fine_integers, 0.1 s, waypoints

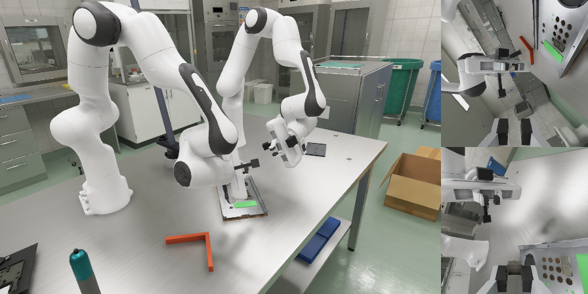R 457 -35 140, -1 93 -36, 51 -31 -80, 16. L 484 111 164, 0 -99 -16, 42 15 -89, 14. Camera 964 -655 585, -64 65 -41, 73 69 -5
45700,-3488,14017,-18869,-5185,-3462,1553,48375,11076,16391,4738,21502,-18245,1368

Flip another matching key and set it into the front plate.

45215,-3482,11901,-21257,-6755,-3391,36,50138,16338,15382,4963,23245,-16617,1368
